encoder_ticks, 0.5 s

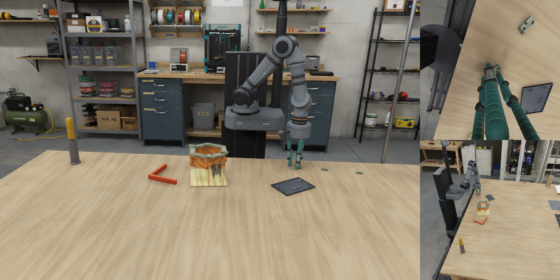R joints 3 -68 30 136 -4 16 -98, 326 233 14, 0 0 -100, 36 93 0, 32. Torso joints 680. Base. Camera 1678 -31 595, -94 -9 -33, -10 100 0
2079,1275,2392,3596,2007,2229,930,32,680,0,0,2048

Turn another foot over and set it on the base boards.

2079,1274,2392,3597,2008,2228,930,17,680,0,0,2048
